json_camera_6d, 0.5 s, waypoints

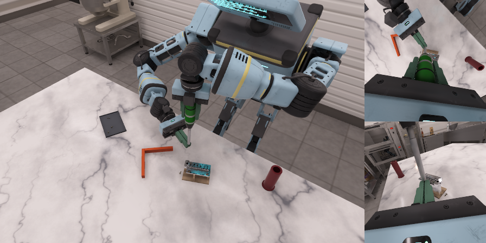R 19 86 895, 55 70 -45, -83 39 -41, 1. L 27 -24 772, -1 69 72, 97 17 -15, 35. Base. Camera 798, 1 -70 -71
{"right": {"position": [0.019, 0.086, 0.895], "rotation": [0.110, -0.596, -0.795, -0.825, 0.391, -0.407], "gripper": 0.001}, "left": {"position": [0.027, -0.024, 0.772], "rotation": [0.222, -0.702, 0.677, 0.975, 0.168, -0.146], "gripper": 0.035}, "base": [0.000, 0.000, 0.000]}

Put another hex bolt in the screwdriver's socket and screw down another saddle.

{"right": {"position": [0.019, 0.086, 0.895], "rotation": [0.109, -0.597, -0.795, -0.825, 0.392, -0.408], "gripper": 0.000}, "left": {"position": [0.028, -0.024, 0.773], "rotation": [0.743, -0.476, 0.470, 0.669, 0.538, -0.513], "gripper": 0.000}, "base": [0.000, 0.000, 0.000]}
